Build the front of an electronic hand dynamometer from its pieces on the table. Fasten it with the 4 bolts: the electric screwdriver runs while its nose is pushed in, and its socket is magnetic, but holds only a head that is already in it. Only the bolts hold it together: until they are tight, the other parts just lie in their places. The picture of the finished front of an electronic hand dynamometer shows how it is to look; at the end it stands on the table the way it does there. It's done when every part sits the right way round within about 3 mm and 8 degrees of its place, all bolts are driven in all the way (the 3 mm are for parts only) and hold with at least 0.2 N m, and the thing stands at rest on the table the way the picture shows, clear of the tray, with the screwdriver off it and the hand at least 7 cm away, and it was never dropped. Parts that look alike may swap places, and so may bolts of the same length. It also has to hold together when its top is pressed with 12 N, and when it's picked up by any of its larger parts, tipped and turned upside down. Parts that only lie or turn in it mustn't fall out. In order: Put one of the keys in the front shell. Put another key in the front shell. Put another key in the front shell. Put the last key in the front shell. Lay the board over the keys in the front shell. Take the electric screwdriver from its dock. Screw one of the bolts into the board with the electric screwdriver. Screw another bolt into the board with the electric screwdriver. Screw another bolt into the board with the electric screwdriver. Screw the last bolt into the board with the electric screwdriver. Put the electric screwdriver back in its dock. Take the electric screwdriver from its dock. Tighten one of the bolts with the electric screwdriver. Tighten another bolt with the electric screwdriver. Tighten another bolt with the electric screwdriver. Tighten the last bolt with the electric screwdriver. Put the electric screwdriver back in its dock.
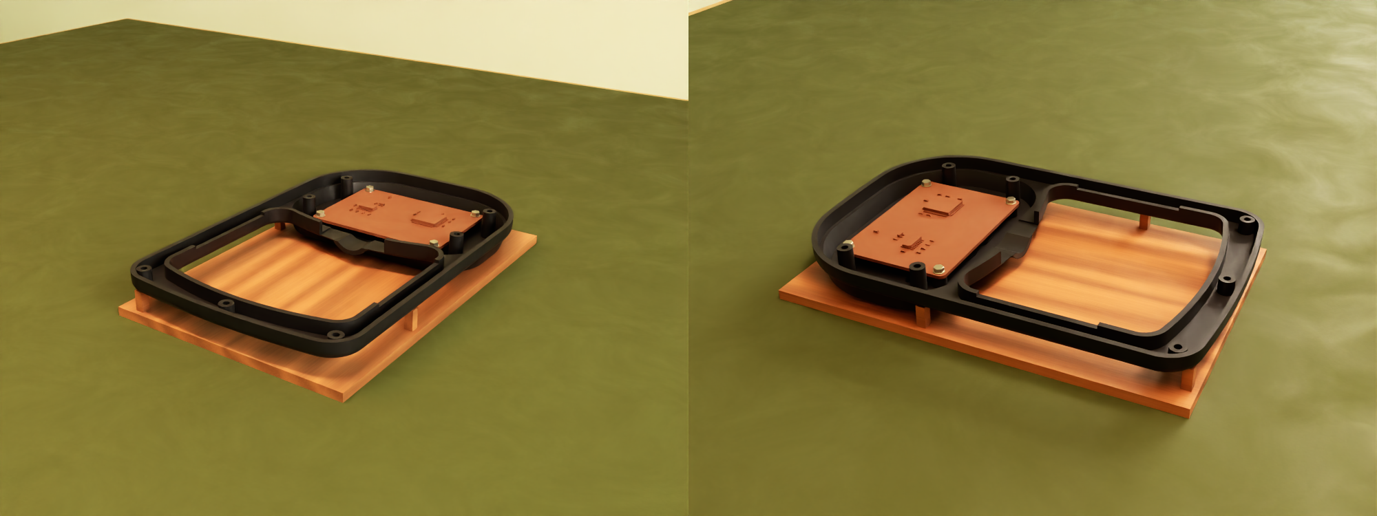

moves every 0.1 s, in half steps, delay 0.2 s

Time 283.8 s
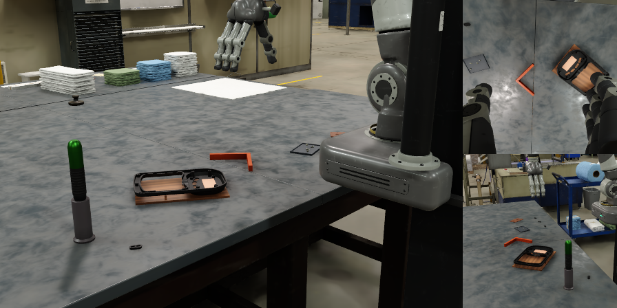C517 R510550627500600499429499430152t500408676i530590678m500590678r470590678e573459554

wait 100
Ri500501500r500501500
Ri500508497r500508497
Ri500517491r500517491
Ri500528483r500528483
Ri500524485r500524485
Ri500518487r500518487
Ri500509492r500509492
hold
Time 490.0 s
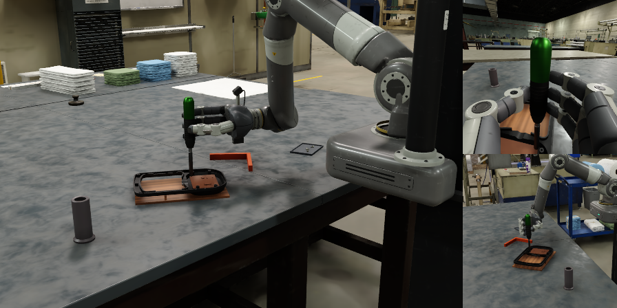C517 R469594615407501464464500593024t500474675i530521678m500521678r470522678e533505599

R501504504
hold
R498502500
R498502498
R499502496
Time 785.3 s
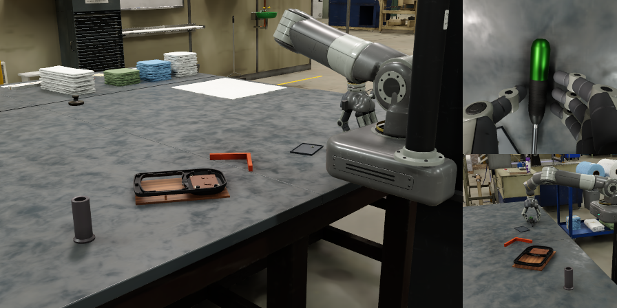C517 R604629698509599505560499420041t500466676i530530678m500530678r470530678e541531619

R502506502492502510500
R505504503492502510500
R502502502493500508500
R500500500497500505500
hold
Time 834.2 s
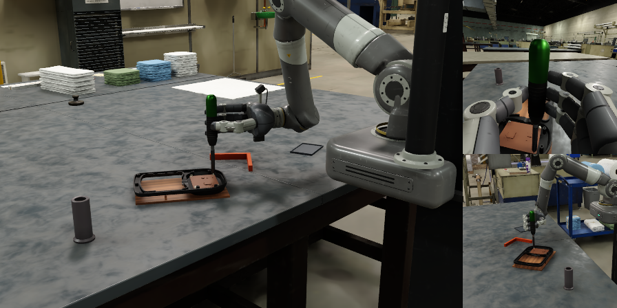C517 R485593619406498465465500594024t500472675i530519677m500519678r470519678e536506601

hold
hold
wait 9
R500500500
R500502500
R500502500
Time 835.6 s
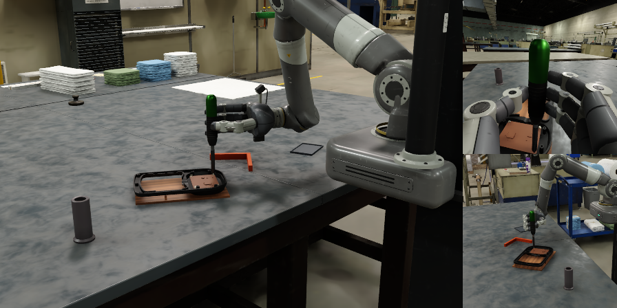C517 R485593619406498465465500594024t500472675i530519677m500519678r470519678e536506601

hold
hold
hold
hold
hold
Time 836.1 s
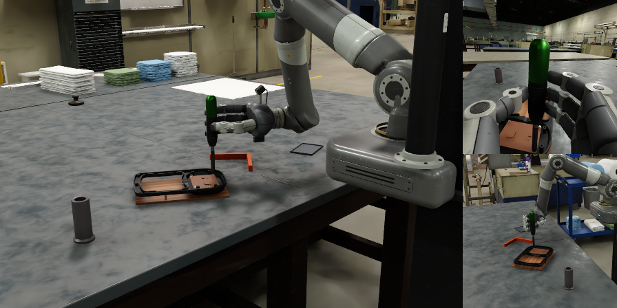C517 R485594619406498465465500594024t500472675i530519677m500519678r470519678e536506602

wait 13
R500500500
R500502500
R500502498m500487495
hold
R500500500
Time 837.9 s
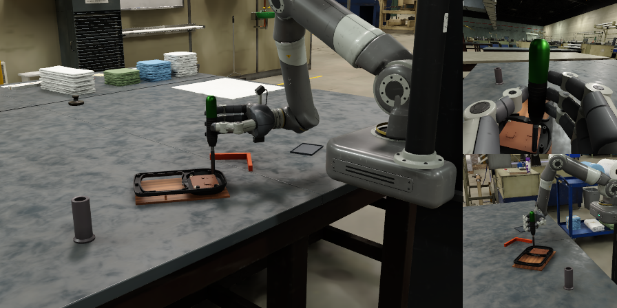C517 R485594619406498465465500594024t500472675i530519677m500519678r470519678e536506602

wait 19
Rr500489496
hold
hold
hold
hold
hold
hold
hold
hold
hold
hold
hold
hold
hold
Ri500488496
hold
hold
hold
hold
hold
hold
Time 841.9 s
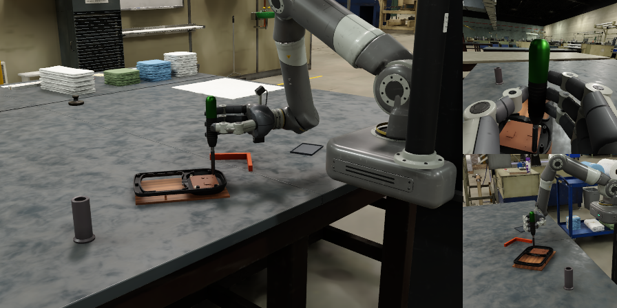C517 R485594619406498465465500594024t500472675i530519677m500519678r470519678e536506602

hold
R500500498
R499498496
R502498498
R502500500i500489496
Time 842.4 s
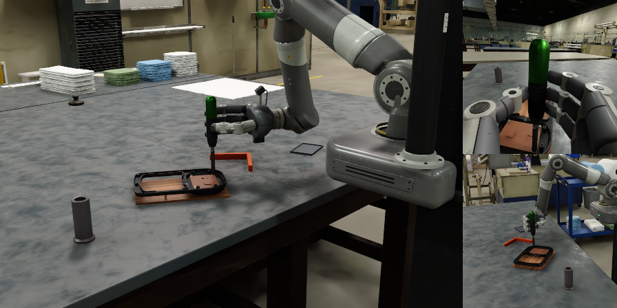C517 R485594618406498465465500594024t500472675i530519677m500519678r470519678e536506602

R502500502
R502500502
R500500502
hold
R498500502
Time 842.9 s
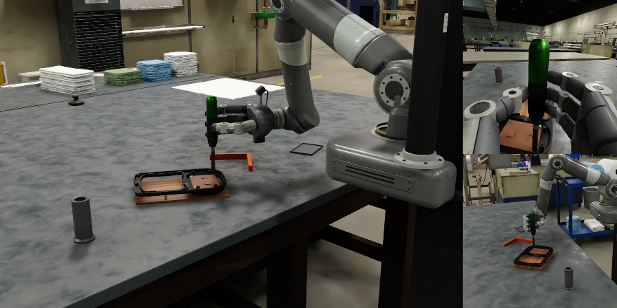C517 R485594618406498465465500594024t500472675i530519677m500519678r470519678e536506602

R498500500
R498500498
R499500496
R500504498
R500506500
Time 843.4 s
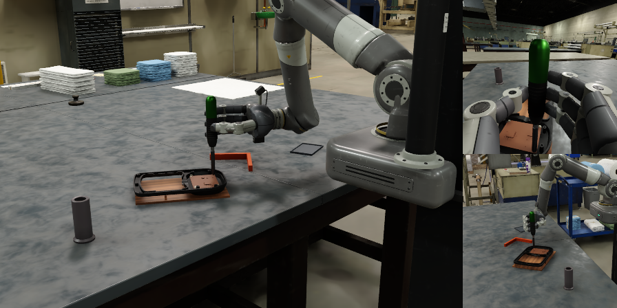C517 R485594619406498465465500594024t500472675i530519678m500519678r470519678e536506602

R502508500
R502508500
hold
R500506498
hold
